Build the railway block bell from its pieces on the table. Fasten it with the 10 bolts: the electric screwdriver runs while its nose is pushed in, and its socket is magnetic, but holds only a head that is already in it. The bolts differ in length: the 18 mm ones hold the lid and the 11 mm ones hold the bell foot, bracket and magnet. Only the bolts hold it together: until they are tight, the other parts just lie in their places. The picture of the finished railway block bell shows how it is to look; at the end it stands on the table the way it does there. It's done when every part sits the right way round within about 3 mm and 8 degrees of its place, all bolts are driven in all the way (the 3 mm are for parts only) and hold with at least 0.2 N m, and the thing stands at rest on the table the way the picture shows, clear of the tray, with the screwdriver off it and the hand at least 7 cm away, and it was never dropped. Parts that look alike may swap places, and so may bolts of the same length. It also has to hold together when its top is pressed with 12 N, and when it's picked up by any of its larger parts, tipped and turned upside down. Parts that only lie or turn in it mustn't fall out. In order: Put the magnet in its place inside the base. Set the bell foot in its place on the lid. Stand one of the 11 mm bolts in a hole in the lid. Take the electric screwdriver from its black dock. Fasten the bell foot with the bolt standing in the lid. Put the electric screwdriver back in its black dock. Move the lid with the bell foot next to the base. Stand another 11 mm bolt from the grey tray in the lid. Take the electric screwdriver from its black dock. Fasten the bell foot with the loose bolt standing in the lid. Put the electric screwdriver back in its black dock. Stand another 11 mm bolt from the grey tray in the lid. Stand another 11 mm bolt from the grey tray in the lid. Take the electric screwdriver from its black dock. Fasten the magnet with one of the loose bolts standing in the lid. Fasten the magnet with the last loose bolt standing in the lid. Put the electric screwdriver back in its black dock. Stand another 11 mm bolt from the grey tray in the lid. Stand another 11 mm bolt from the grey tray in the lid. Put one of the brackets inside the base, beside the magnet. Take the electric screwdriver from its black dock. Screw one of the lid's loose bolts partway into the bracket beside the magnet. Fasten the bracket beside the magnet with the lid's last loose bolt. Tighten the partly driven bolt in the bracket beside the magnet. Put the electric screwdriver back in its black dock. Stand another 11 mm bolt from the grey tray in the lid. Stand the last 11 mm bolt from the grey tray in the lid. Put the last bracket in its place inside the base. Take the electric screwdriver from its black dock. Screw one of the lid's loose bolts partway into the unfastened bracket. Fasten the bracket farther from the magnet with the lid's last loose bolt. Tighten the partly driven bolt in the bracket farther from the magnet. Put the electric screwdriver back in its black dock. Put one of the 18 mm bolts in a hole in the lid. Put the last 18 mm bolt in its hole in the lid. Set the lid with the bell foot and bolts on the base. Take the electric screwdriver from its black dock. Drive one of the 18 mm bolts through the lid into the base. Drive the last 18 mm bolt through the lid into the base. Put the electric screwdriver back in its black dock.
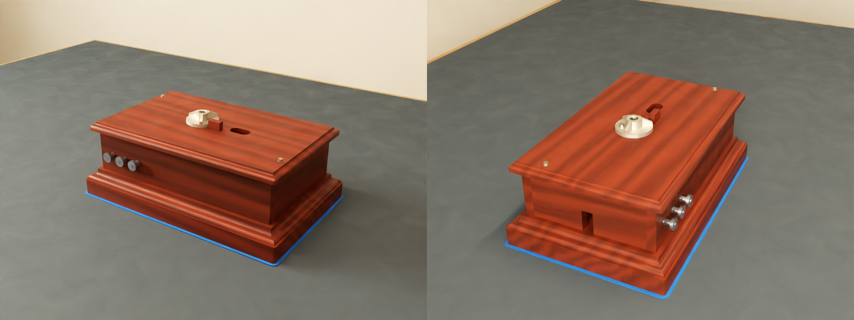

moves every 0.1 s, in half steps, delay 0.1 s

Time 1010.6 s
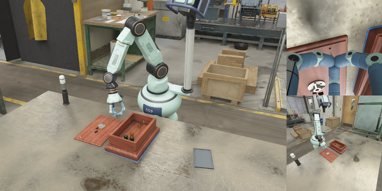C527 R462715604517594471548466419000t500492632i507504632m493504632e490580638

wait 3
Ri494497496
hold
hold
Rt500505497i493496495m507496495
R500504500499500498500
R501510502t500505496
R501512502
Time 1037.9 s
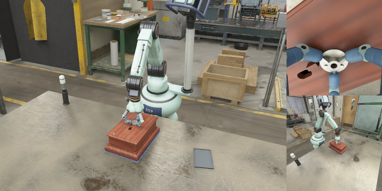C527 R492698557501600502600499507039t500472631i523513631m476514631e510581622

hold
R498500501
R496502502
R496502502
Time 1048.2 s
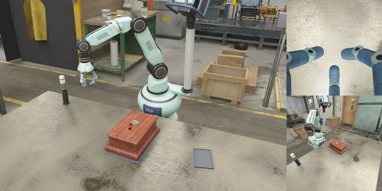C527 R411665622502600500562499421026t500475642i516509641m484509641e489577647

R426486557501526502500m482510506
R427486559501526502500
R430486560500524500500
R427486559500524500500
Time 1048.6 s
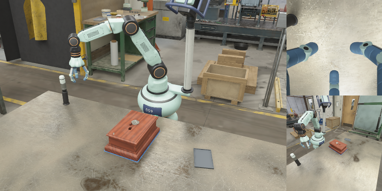C527 R395662635502600500545499411061t500462646i533519647m467519647e478582650

R426486557501524502500
R422484559501524502500
R423486561501522502500
R430492557501520502500
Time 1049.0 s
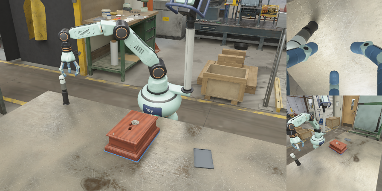C527 R378659648501600500529500404062t500461646i534519647m466519647e464592656

R435496553501520502500
R446500543501516502500
R458504532500514500500
R471506522500512500500
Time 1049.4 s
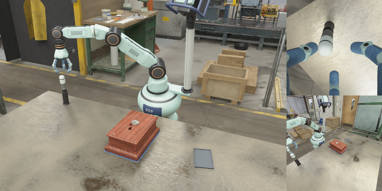C527 R366658658501600500516500401062t500461646i534519647m466519647e452604662

R482510513501508502500
hold
R498502501498502501500
R500500500
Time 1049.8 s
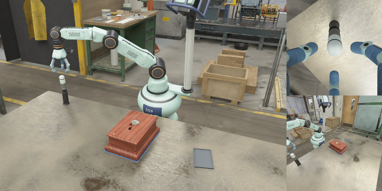C527 R364659660501600500512500401062t500461646i534519647m466519647e450607663

R500500500500500500500
hold
hold
hold
hold
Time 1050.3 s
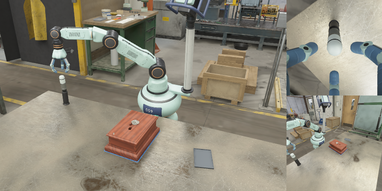C527 R364659660501600500512500401062t500461646i534519647m466519647e450607663

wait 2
R496506497502500499500
R493518495504500498500
R490534494504500496500
R490548494504500496500
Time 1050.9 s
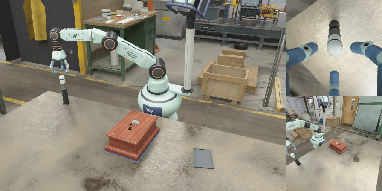C527 R363663659502600502512502401062t500461646i534519647m466519647e448610662

R494562496503500496500
R498572501502500499500
R502572504
R504568503
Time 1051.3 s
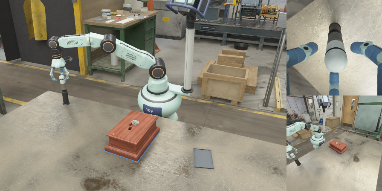C527 R362678659504600504512503401062t500461646i534519647m466519647e446613661

R503558501
R501548502
R501536502
R501526502
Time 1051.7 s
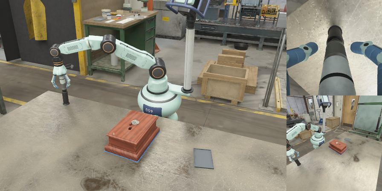C527 R363689659504600504512503401062t500461646i534519647m466519647e446614660

R500514500
R500504500
R500500500
hold
R500500500
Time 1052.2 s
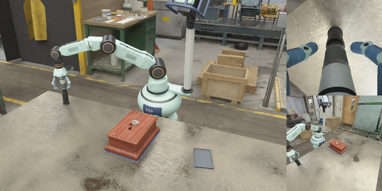C527 R363691659504600504512503401062t500461646i534519647m466519647e446614660

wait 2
R500502500
R500504500
R500504500
R500504500
Rt500501500i498499500m501499500
Rt500502500i496498499m503498500
Rt500510498i486492496m513493497
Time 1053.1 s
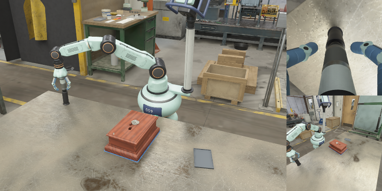C527 R363692659504600504512503401061t500462646i533519647m467519647e446614660

Rt500519494i477487491m523487491
Rt500523492i473484487m528484487
Rt500513495i482490492m516491493
Rt500505499i486492494m506497498
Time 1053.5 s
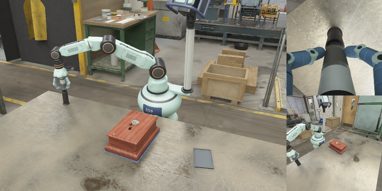C527 R363692659504600504512503401030t500476643i523513644m483510641e446614660

Rt500501500i491495497m501500501
R498504501t500500501i492495498m500500501
Ri493496498m500500501
Rt500499501i494497498m499501501
Rt500506498i486492494m507496497
R498504501t500513494i478487488m516491491
Rt500514494
Rt500518493i474485486m519489490
Rt500517493
hold
Ri474484486
hold
Rm519490489
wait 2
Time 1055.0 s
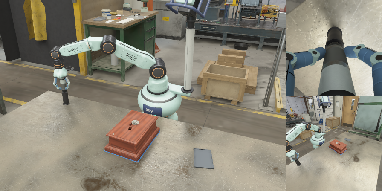C527 R363692659504600504512503401030t500477644i522513645m484510643e446614660

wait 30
Rt501517493
R498502501t501517493
R498492501
R499478503t501517492i474484485
R499454503t501517492m520490488
R500436500t501517492i476483485m520491488
R500422500t501517492
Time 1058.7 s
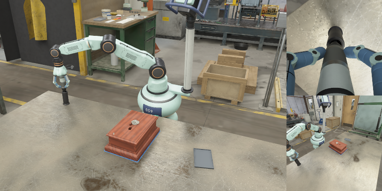C527 R363685660504600504512503401029t500477645i521513645m483509643e447612661

R500416500
R500410500m520492488
R504414494500498500500
R522438469499492498500
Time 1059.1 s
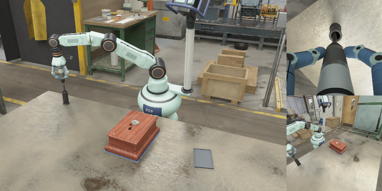C527 R363667660503600504512503401029t500477645i521513645m483509643e447611662

R543462438499484498500
R556478425500482500500
R563486421500484500500
R562488424500484500500t501517492
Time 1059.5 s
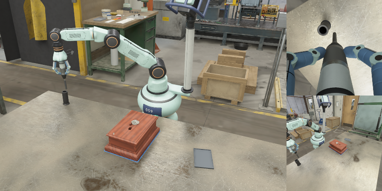C527 R372659646503600504523503403029t500477645i522513645m483509643e458598653

R561488425497484499500m520492489
R562490422497484499500
R561492420500484500500
R562494419500484500500
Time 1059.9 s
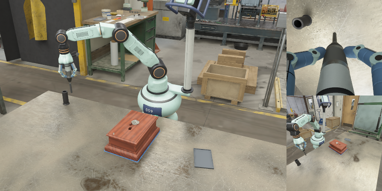C527 R386658629503600504535502406029t500477645i522513645m483510643e470589646

R564496418497482499500i476483485
R562494422497482499500
R558492424497482499500
R562494422499482498500
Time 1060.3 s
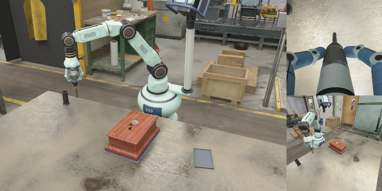C527 R399657611502600503547502412029t500477645i522513645m483510643e480584641

R561496425500482500500
R561496425498482501500
R561494425497482499500
R561496425499480498500
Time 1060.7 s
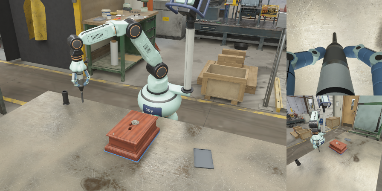C527 R414656592501600503560501420029t500477645i522513645m483510643e487582637

R561496425497480499500t501518491
R561494425497482499500t501518491
R561492425498482501500t501518491m519492489
R562494422498482501500t501518491
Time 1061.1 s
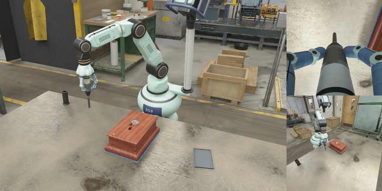C527 R426656577501600502570501429029t500477645i522513645m484510643e492582632

R561494425499482498500
R561494425499482498500
R562494422498484501500i475483485
R560496423498484501500
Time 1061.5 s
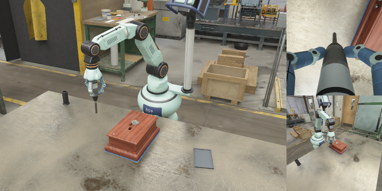C527 R439655560500600502579501439029t500477645i522513645m484510643e495585625

R560496423497484499500t501518491
R560498423497484499500
R560498423500484500500t501517492
R554498426500486500500t501517492
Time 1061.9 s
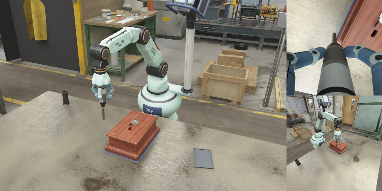C527 R453655543500600501586501449029t500477645i522513645m484510643e497590616

R549500433498486501500t501518492
R540504446497488499500t501518492
R531508460499490498500t501518492
R520510477500494500500
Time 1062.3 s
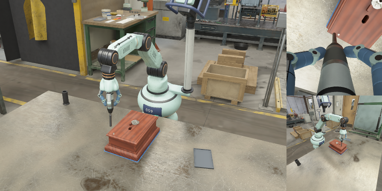C527 R464656528499600501591501459029t500477645i522513645m484510643e499598607

R509512491498496501500
R502508499t501518491
Rt501518491m518491490
Rt501518491
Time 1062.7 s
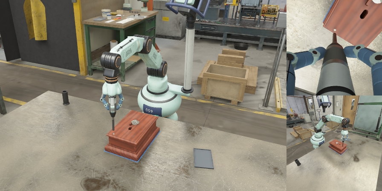C527 R465658527499600501592501460029t500477645i522513645m484510643e499598607

Rt501518491
Rt501518491
Rt501518491
Rt501518491
Rt501518491
Rt501518491
Rt500517492i475485486m518489489
R501504502502500499500
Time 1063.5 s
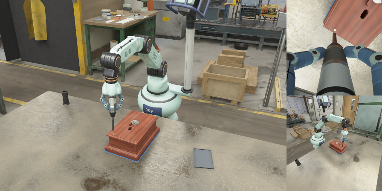C527 R465658527499600501592501460029t500477645i521513645m483509643e499598607

R501512502504500498500
R499516503506500499500
R499514503
R501512502502500499500
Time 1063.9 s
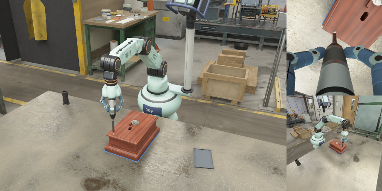C527 R464661527500600504592502460029t500477645i521513645m483509643e499600605

R501508502
hold
hold
hold
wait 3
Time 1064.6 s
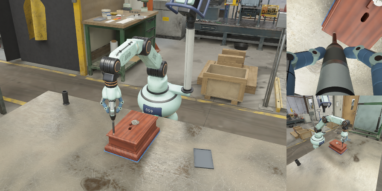C527 R465663527500600504592501460029t500477645i521513645m483509643e499600605

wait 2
R500502500
R501510502
R499516503
R499518503
R500516500
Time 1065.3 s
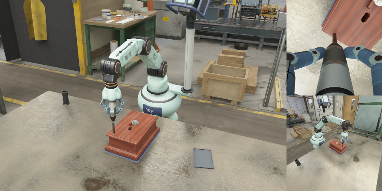C527 R464665528500600503592501460029t500477645i520514645m483509643e499600606

hold
R500510500m520489488
R501512502
R500514500
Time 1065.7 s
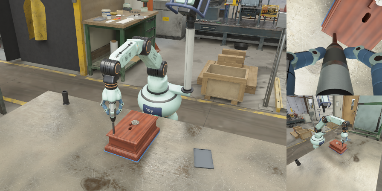C527 R465665528500600503592501460029t500477645i520514645m482509643e499600606

R500514500
R500516500m520490489
hold
hold
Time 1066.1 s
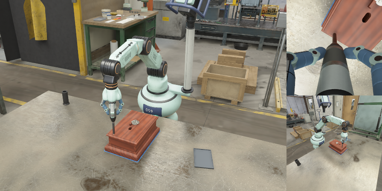C527 R465666528500600503592501460029t500477645i520514645m482509643e499600606

hold
R498516501
hold
R500516500
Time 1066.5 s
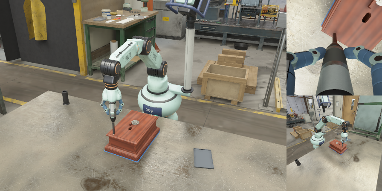C527 R465666528500600503592501460029t500477645i520514645m482509643e499600606

hold
R500516500
hold
hold
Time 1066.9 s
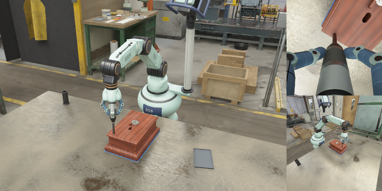C527 R465666528500600503592501460029t500477645i520514645m482509643e499600606

R500516500
Ri478483486m520491489
hold
R500516500
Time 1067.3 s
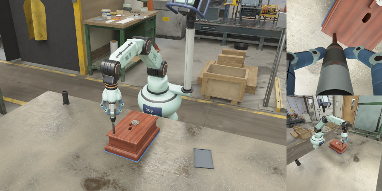C527 R465666528500600503592501460029t500477645i520514645m482509643e499600606

hold
R500516500
hold
hold
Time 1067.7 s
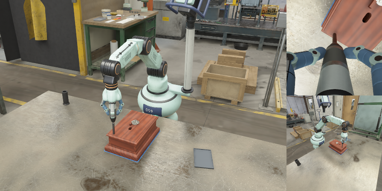C527 R465666528500600503592501460029t500477645i520514645m482509643e499599606

R500518500
hold
hold
hold
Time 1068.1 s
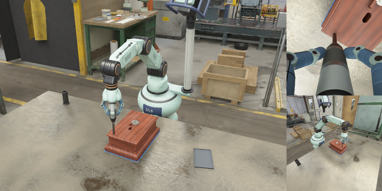C527 R465666528500600503592501460029t500477645i520514645m482509643e499599606

hold
hold
hold
hold
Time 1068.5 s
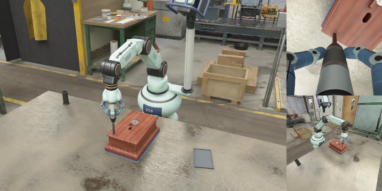C527 R465666528500600503592501460029t500477645i520514645m482509643e499600606

hold
R498516501
hold
R500518500
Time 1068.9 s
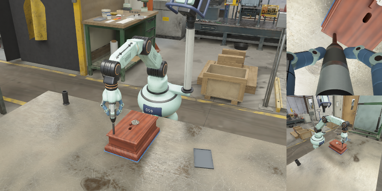C527 R465667528500600503592501460029t500477645i520514645m482509643e499599606

hold
R500516500
hold
hold
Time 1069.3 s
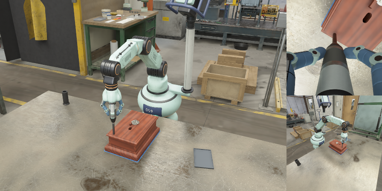C527 R465667528500600503592501460029t500477645i520514645m482509643e499599606

R500516500
hold
R500518500
hold
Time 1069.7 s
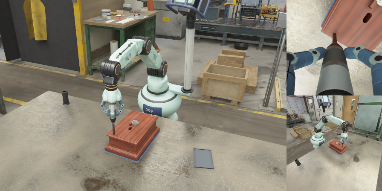C527 R465667528500600503592501460029t500477645i520514645m483509643e499599606

hold
R500516500i472489486m515486490
Ri467496486m509481491
Ri467497486m509480491
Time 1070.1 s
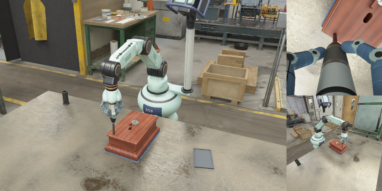C527 R465667528500600503592502461030t500477645i526507645m488514642e499600606

R499516498i468494485
R498518496
Ri471492486m515483489
Ri474487486m518488489
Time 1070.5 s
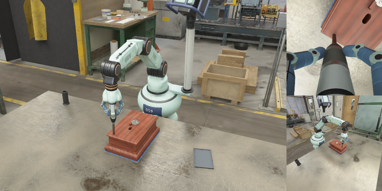C527 R465667528500600504592501461030t500477645i522511645m483511643e499600605

R498518496500500500500m519488489
hold
Ri474489486
R499516498i473489486m518486490
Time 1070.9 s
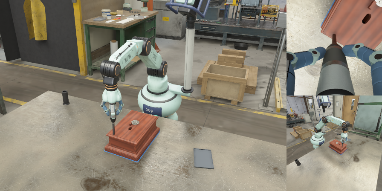C527 R465667528500600504592501461030t500477645i523510645m484512643e498600605

hold
R499514498
R499506498
R499500498
R499494498i473489486m518486489
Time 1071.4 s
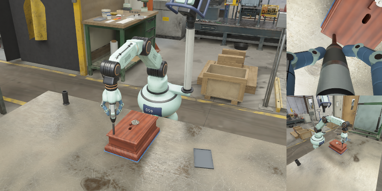C527 R465666528500600504592501461030t500476645i523510645m484512643e499600605

R499492498
R497490499
R498486501i474489486
Rm520486488
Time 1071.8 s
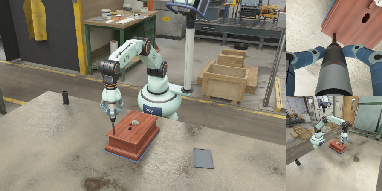C527 R464665527500600504592501461030t500476645i521511645m482511644e498600605

hold
Rm521487487
hold
Ri476489486
Rm521488487
